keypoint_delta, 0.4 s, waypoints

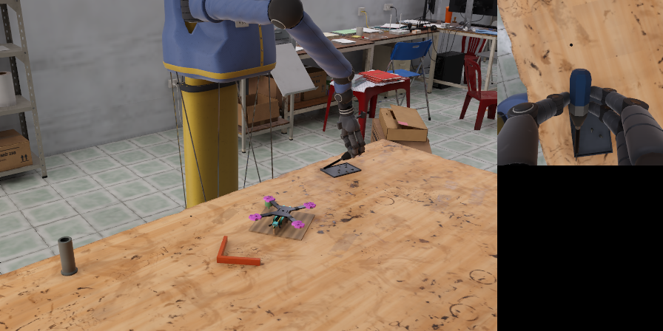R 450 820 2167, 24 97 10, 34 1 -94, 28, tips 0 -27 176, 15 23 178, -15 24 178. Base. Camera 893, 0 38 93, 100 0 0

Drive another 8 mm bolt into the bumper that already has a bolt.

R512490503505500485495499513t500523491i500481493m500481493
